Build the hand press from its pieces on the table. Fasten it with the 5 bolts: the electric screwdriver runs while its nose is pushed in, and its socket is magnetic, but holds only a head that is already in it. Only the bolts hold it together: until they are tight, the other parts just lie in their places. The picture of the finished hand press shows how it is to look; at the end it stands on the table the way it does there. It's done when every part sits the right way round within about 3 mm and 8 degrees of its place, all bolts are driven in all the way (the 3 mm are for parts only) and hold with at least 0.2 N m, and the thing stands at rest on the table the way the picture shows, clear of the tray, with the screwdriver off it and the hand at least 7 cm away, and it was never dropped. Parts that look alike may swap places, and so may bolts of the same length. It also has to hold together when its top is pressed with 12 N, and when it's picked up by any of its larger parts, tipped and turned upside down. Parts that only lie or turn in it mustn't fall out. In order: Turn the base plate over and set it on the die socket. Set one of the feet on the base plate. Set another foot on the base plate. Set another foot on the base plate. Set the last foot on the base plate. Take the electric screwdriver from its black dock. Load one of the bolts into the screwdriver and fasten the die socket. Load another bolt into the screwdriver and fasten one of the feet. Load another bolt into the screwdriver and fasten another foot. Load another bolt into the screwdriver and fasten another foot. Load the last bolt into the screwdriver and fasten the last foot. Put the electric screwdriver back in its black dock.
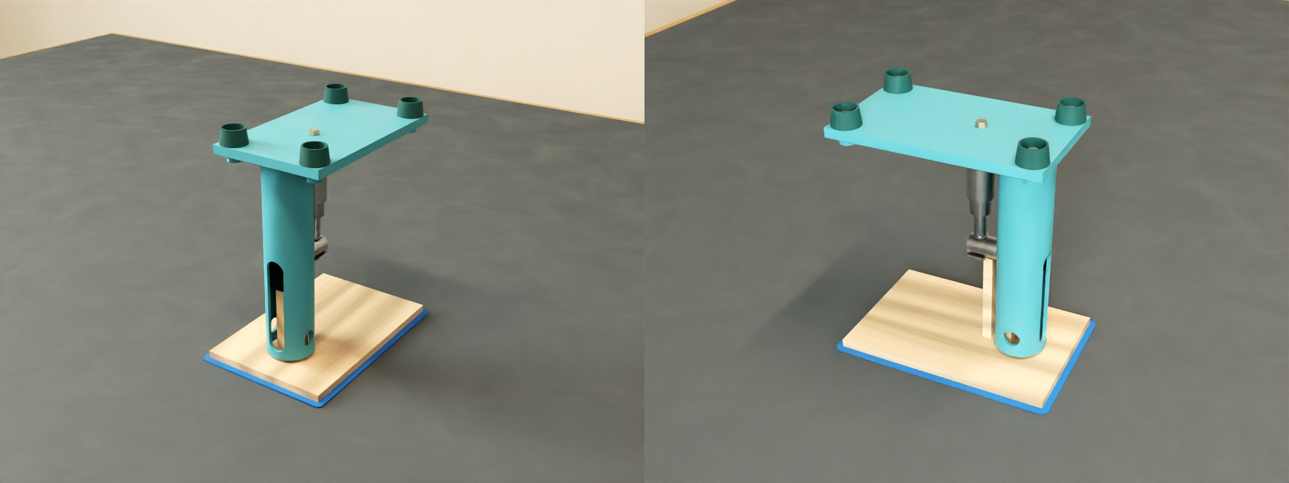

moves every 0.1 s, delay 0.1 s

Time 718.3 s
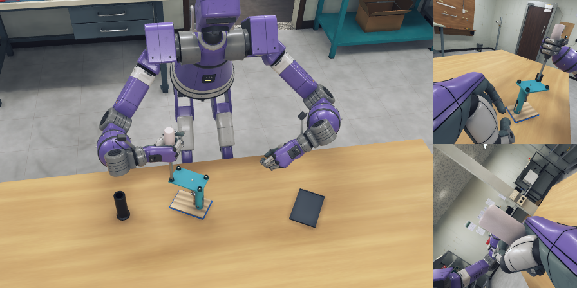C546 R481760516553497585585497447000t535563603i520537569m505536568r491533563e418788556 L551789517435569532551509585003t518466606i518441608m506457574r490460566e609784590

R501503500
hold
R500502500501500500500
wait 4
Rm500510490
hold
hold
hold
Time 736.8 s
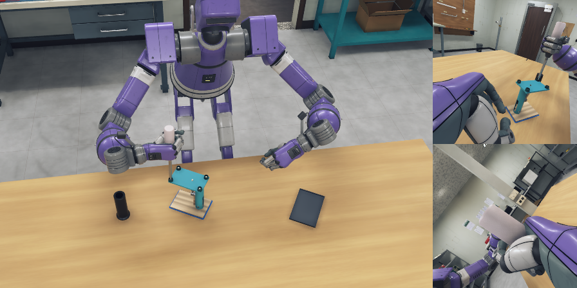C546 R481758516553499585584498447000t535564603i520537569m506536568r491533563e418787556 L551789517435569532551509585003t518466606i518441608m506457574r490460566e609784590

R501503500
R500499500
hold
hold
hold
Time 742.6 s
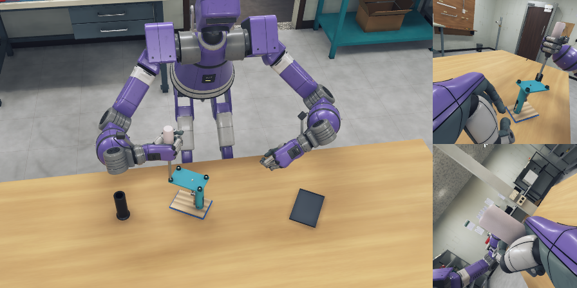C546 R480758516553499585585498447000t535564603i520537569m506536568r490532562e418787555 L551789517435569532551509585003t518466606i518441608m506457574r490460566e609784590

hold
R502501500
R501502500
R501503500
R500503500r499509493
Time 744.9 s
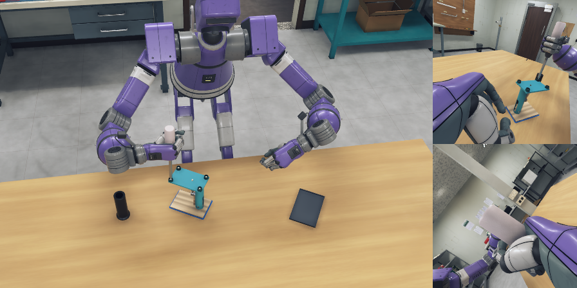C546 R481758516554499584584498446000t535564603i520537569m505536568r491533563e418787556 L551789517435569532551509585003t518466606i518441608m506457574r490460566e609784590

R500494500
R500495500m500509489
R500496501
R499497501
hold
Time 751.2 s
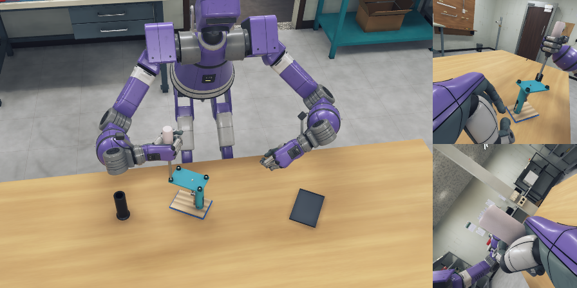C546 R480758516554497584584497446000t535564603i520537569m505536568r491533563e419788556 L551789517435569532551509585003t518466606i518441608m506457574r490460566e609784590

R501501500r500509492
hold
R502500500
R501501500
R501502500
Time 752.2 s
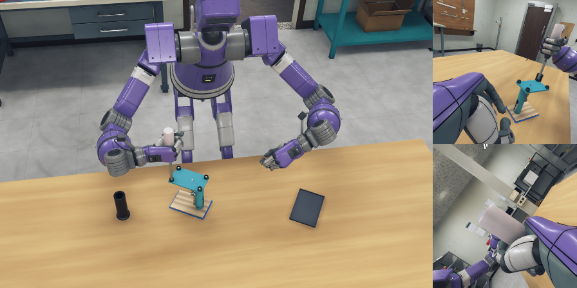C546 R481759516554497584584497446000t535564603i520537569m506536568r491533563e419789556 L551789517435569532551509585003t518466606i518441608m506457574r490460566e609784590

Rm500509489
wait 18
R500500500i501509487m499509489
R500501500
R501502500r499509492
R501502500m500509489
R501502500
hold
R500502500
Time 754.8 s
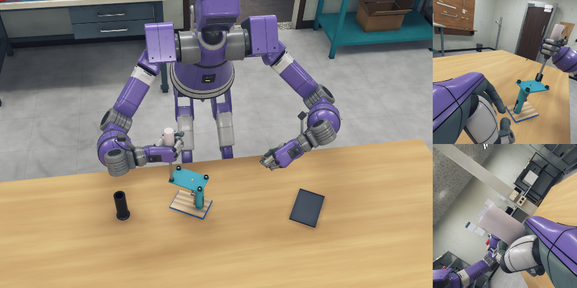C546 R481760516554498584584497446000t535564603i520537569m505536568r491533563e419789556 L551789517435569532551509585003t518466606i518441608m506457574r490460566e609784590

hold
hold
hold
hold
Rm501509489
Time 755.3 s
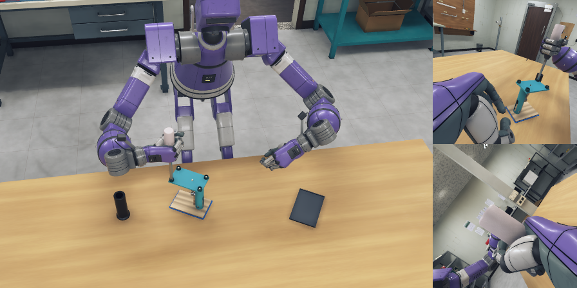C546 R481760516554498584584497446000t535564603i520537569m505536568r491533563e419789556 L551789517435569532551509585003t518466606i518441608m506457574r490460566e609784590

hold
Ri502509488
hold
hold
Rm500509489
hold
hold
Ri501509488
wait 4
Rm499509489
hold
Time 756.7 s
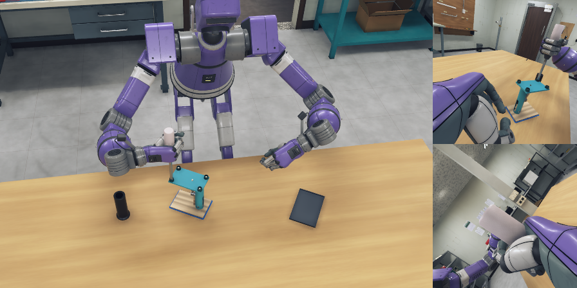C546 R481760516554498584584497446000t535564603i520537569m506536568r491533563e419789556 L551789517435569532551509585003t518466606i518441608m506457574r490460566e609784590

hold
hold
hold
Rr499509493
Rm500509489
hold
hold
hold
hold
hold
Rr499509492
Rm501509489
hold
hold
hold
hold
Ri501509488
Rm500509489
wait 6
Rm499509489
R500502500
R501503500
R501503500
R500503500
R500503500
Rm500509489
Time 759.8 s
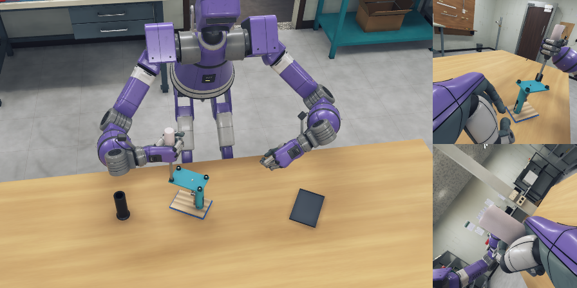C546 R481760516554498584584497446000t535564603i520537569m505536568r491533563e419789556 L551789517435569532551509585003t518466606i518441608m506457574r490460566e609784590

R500503500
hold
R500503500r500509492
R501503500
Rm501509489
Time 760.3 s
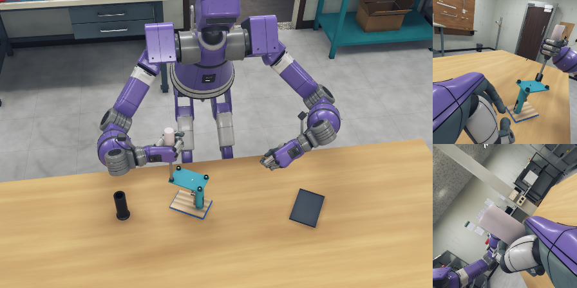C546 R481761516554499584584497446000t535564603i520537569m505536568r491533563e419789556 L551789517435569532551509585003t518466606i518441608m506457574r490460566e609784590

R501503499
hold
hold
R500503499r499509492
R499503499
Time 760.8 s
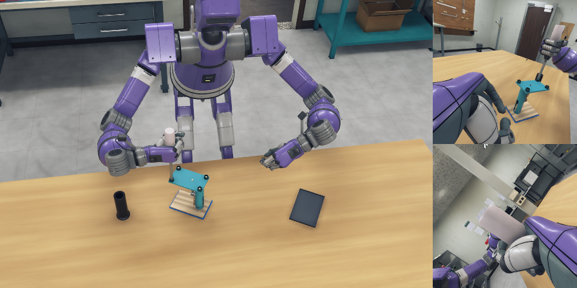C546 R481761516554499584584497446000t535564603i520537569m506536568r491533563e419789556 L551789517435569532551509585003t518466606i518441608m506457574r490460566e609784590

hold
Rm500509489
hold
hold
R500503499m499509489
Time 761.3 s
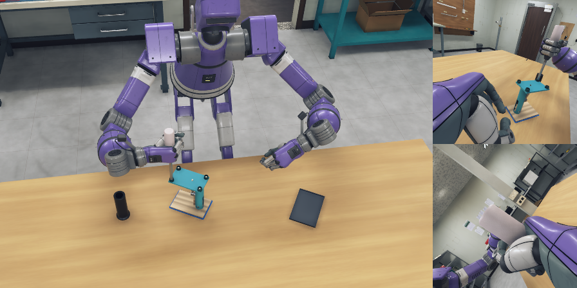C546 R481761516554499584584497446000t535564603i520537569m506536568r491533563e419789556 L551789517435569532551509585003t518466606i518441608m506457574r490460566e609784590

hold
hold
Rr499509493
hold
R501503500
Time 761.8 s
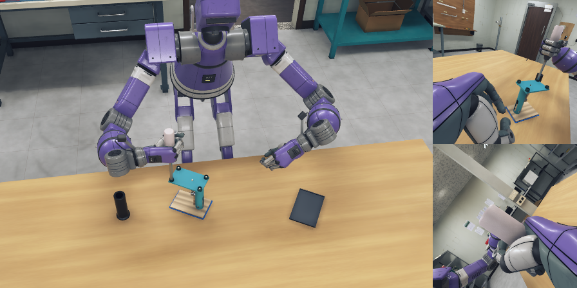C546 R481761516554498584584497446000t535564603i520537569m505536568r491533563e419789556 L551789517435569532551509585003t518466606i518441608m506457574r490460566e609784590

hold
hold
R500503499
Rm500509489
R500503500
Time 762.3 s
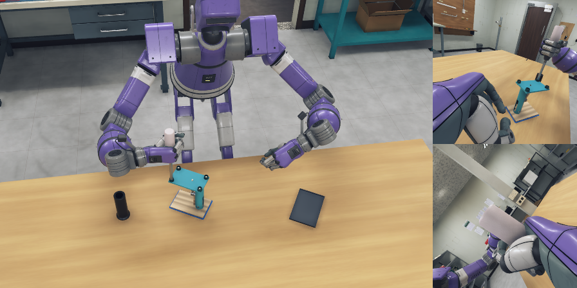C546 R481761516554499584584497446000t535564603i520537569m505536568r491533563e419789556 L551789517435569532551509585003t518466606i518441608m506457574r490460566e609784590

hold
R500504500
Rr498509492
R501503499
hold
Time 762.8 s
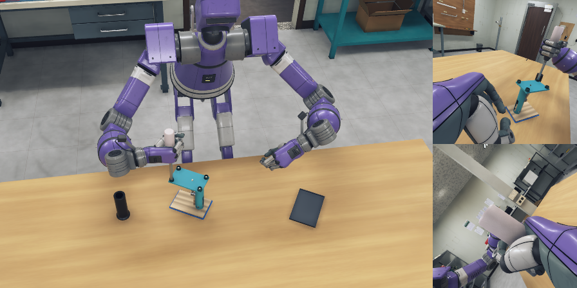C546 R481762516554499584584497446000t535564603i520537569m505536568r491533563e419789557 L551789517435569532551509585003t518466606i518441608m506457574r490460566e609784590

Rm501509490r499509492
hold
hold
hold
hold
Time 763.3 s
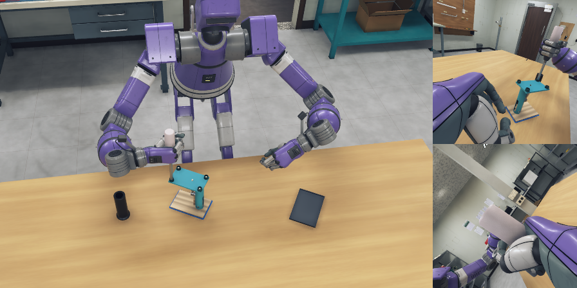C546 R481762516554499584584497446000t535564603i520537569m506536568r490533563e419789557 L551789517435569532551509585003t518466606i518441608m506457574r490460566e609784590

hold
R500503500m500509489r500509492
hold
hold
R501503499
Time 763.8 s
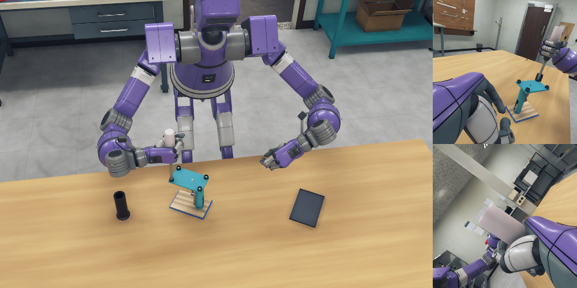C546 R481762516554499584584497446000t535563603i520537568m506536568r491532562e419789557 L551789517435569532551509585003t518466606i518441608m506457574r490460566e609784590

Rr499509493
hold
Rm499510490
R500503500
Ri502509488
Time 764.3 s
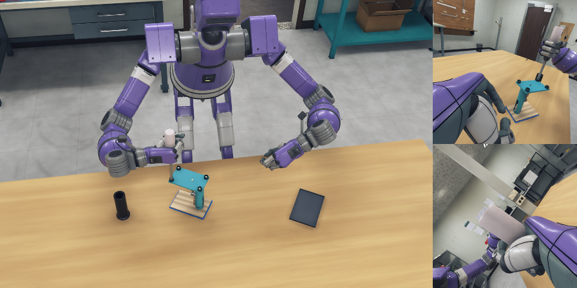C546 R481762516554499584584497446000t535564603i520537569m506536568r491533563e419789557 L551789517435569532551509585003t518466606i518441608m506457574r490460566e609784590

hold
hold
hold
Ri501509488
Rm500509489
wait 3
R500502499
R500501498
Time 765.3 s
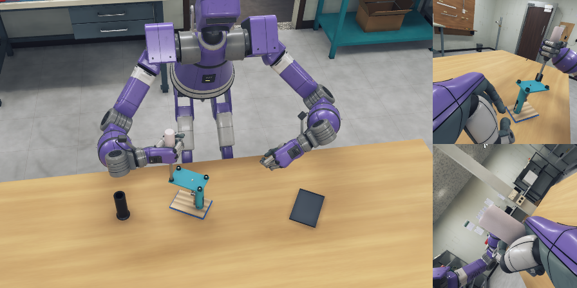C546 R481762516554499584584497446000t535564603i520537569m505536568r491533563e419789557 L551789517435569532551509585003t518466606i518441608m506457574r490460566e609784590

R499499498
R499497498
R499495498
R499492499
R500488500
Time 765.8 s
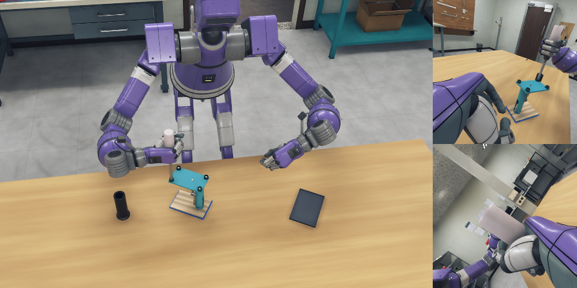C546 R481760515554497584584498446000t535564603i520537569m505536568r491533563e419789556 L551789517435569532551509585003t518466606i518441608m506457574r490460566e609784590

R500488500m501509489
R500487500
R500487500
R500489501m500509489
R499494501
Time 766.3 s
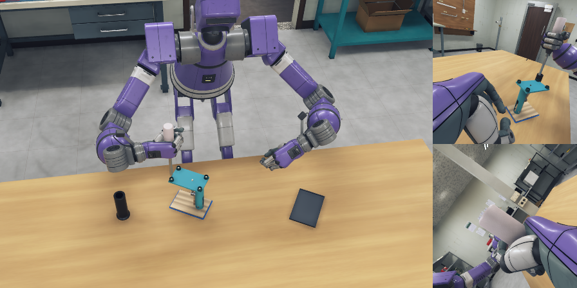C546 R481754515554497584584497446000t535564603i520537569m506536568r491533563e419787554 L551789517435569532551509585003t518466606i518441608m506457574r490460566e609784590

R499497500
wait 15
Rm499509489
hold
hold
Rm500509489
hold
hold
Rr499509492
hold
hold
hold
hold
Rm501509489
hold
hold
hold
hold
hold
hold
hold
hold
Rm500509489
Ri501509488
hold
hold
hold
hold
hold
hold
Rr500509491
hold
hold
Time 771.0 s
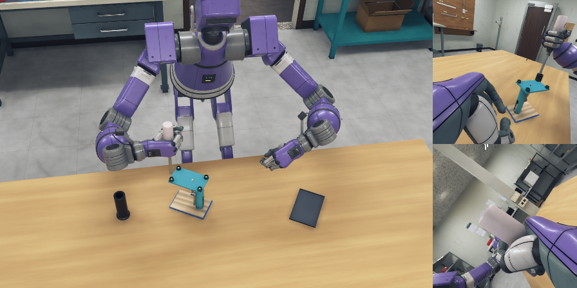C546 R480753515554497584584497446000t535564603i520537569m506536568r491533562e419786554 L551789517435569532551509585003t518466606i518441608m506457574r490460566e609784590

hold
Rm499509489r499509492
hold
hold
hold
hold
Rm500509489
hold
hold
Rm501509489
hold
hold
hold
hold
Ri502509488
hold
Rr499509493
Rm500509489
hold
hold
hold
hold
Ri501509488
hold
hold
Rr500509492
hold
hold
hold
hold
Rm499509489r499509492
hold
hold
Rm500509489
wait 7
Rm501509489
hold
hold
hold
R500499500
R499495500499501500500m500509489
R497492498499504500500
R490491494499509500500
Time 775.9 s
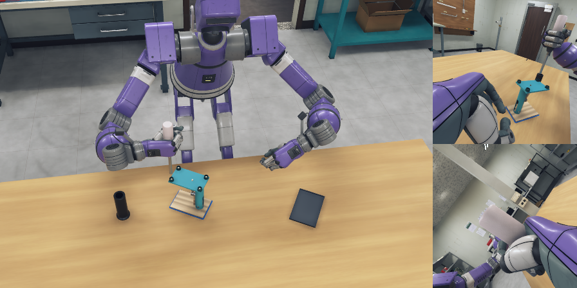C546 R480752515554497584584497446000t535564603i520537569m506536568r491533563e419786554 L551789517435569532551509585003t518466606i518441608m506457574r490460566e609784590

R483494489500515500500
R475501485500519500500
R469508484499522500500
R466511482499524500500
R467511481499524500500e478502528
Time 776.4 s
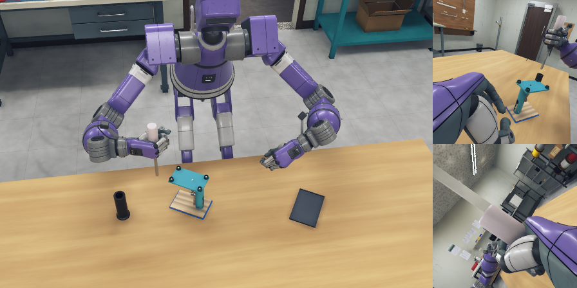C546 R471752508576497565565497424000t535564603i520537569m506536568r491533563e410786562 L551789517435568532551509585003t518466606i518441608m506457574r490460566e609784590

R466511481500523500500
R466510481500523500500
R468511481500524501500
R472513483499523501500
R477515487499520500500
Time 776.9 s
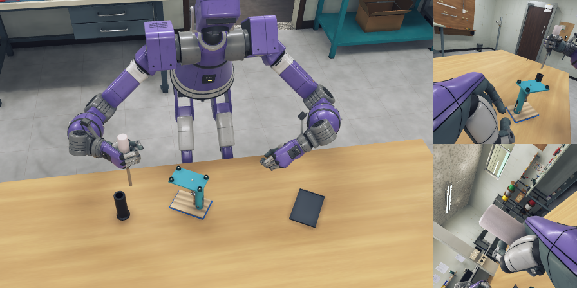C546 R453758496596497526526497403000t535564603i520537569m506536568r491533563e401788577 L551789517435569532551509585003t518466606i518441608m506457574r490460566e609784590

R482517490500517500500
R490515494500511500500
R497510497500506501500
R500506499m499509489
R500502500
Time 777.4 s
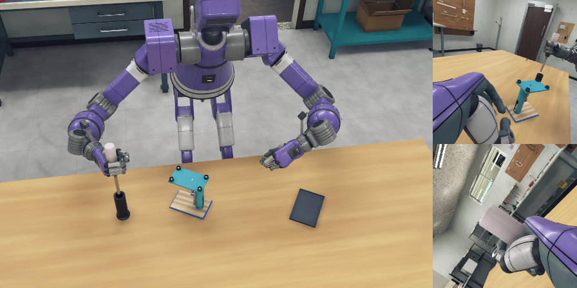C546 R445765490600497500500496400000t535564603i520537569m506536568r491533563e401793585 L551789517435568532551509585003t518466606i518441608m506457574r490460566e609784590

hold
hold
Rm500509489
hold
Rr499509492
hold
hold
hold
Rm501509489
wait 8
Rm500509489
hold
hold
hold
hold
hold
Rm499509490
hold
hold
hold
hold
Rm500509489
hold
hold
hold
Rm501509489
hold
R500501501
R499503501
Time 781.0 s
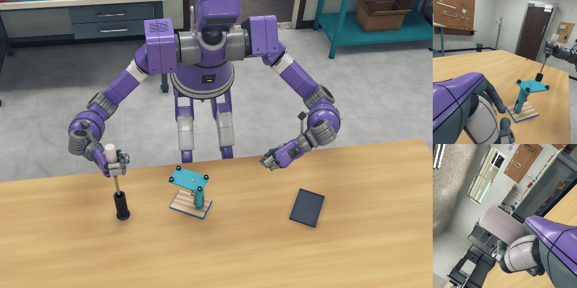C546 R445766490600497500500496400000t535564603i520537569m506536568r491533563e401793586 L551789517435569532551509585003t518466606i518441608m506457574r490460566e609784590

R499505502501500500500
R499507502i502509489
R499510501
R499514500
R500520500m500509489
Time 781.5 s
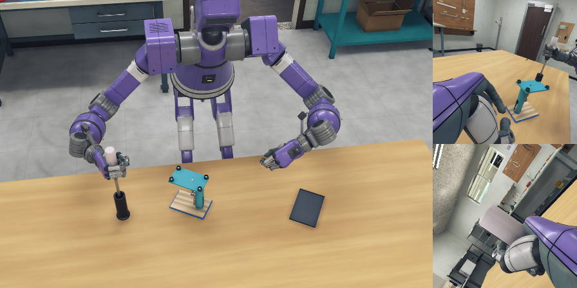C546 R445770491600496500500497400000t535564603i520537569m506536568r491533563e402795587 L551789517435569532551509585003t518466606i518441608m506457574r490460566e609784590

R501525500
R500528500i501509488
R500529500
R500529500
R500524500
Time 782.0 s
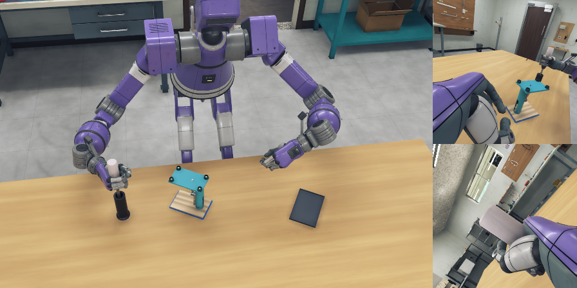C546 R445785491600496500500497400000t535564603i520537569m506536568r491533563e407800588 L551789517435569532551509585003t518466606i518441608m506457574r490460566e609784590

R501518501m499509489
R501511501
hold
hold
hold
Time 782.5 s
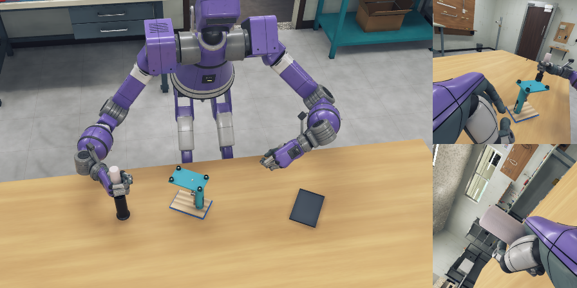C546 R445792491600496500500497400000t535564603i520537569m505536568r491533563e410803588 L551789517435569532551509585003t518466606i518441608m506457574r490460566e609784590

hold
Rm500509489
hold
R499500500
R499501500
R500502500m501509489r500509493
R501504500
R501505500
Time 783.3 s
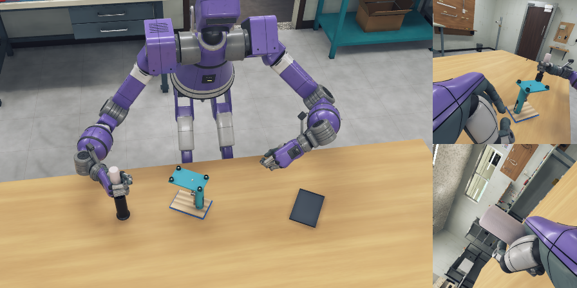C546 R445793491600496500500497400000t535564603i520537569m506536568r491533563e410803588 L551789517435569532551509585003t518466606i518441608m506457574r490460566e609784590

R501505500
R500505500r499509492
R500505500
R500503500m500509489
R500502500
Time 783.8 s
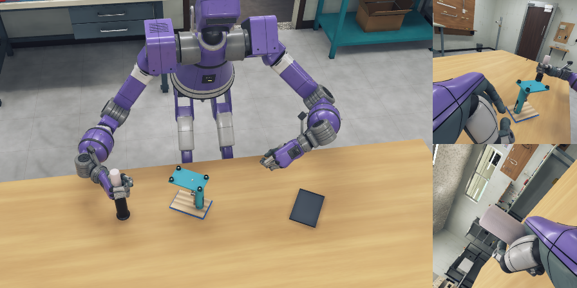C546 R445796491600496500500497400000t535564603i520537569m506536568r491533563e412803588 L551789517435569532551509585003t518466606i518441608m506457574r490460566e609784590

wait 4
Rm499509489
R499501500i500501498m500501498r499502498
Rt499498503i500499505m500501500e498498501
Rt498484513i500502530m500501514r500500503
Rt492454523i502528552m499524544r499509533
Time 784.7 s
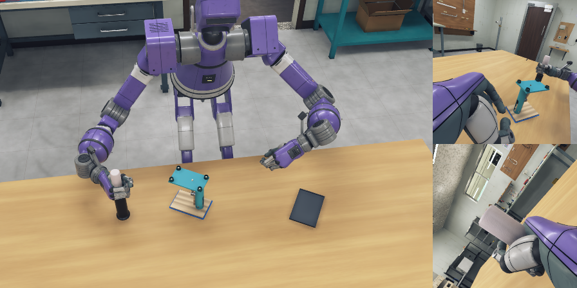C546 R445796491600497500500497400000t535563604i520537571m505536570r490532564e411803588 L551789517435569532551509585003t518466606i518441608m506457574r490460566e609784590

R500501501t486442518i503562548m499552552r497541555
Rt483445506i503559525m499561538r497565550
Rt488466497i499541501m499540512r498559523
Rt493483496m500522500
Rm500512499r500515498
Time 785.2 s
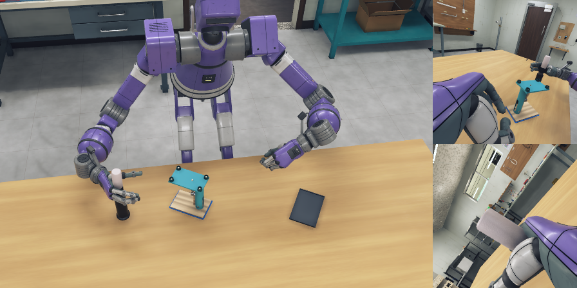C546 R445796491600497500500497400088t518494625i523599626m504595627r487591624e411803588 L551789517435569532551509585003t518466606i518441608m506457574r490460566e609784590

Rr500509498
hold
R498501501
R494500501
R486500500
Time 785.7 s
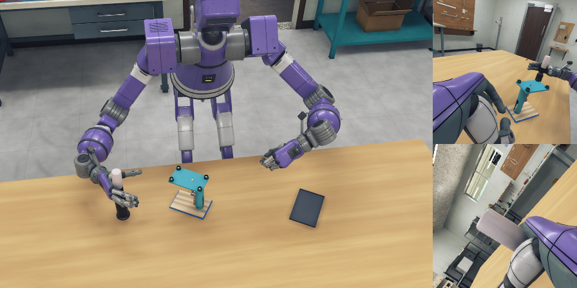C546 R444796491600497500500497400096t515488623i521606624m504606626r487607622e411802588 L551789517435569532551509585003t518466606i518441608m506457574r490460566e609784590

R478500500
R469499500500500499500
R462499500
R460499500
R460500500
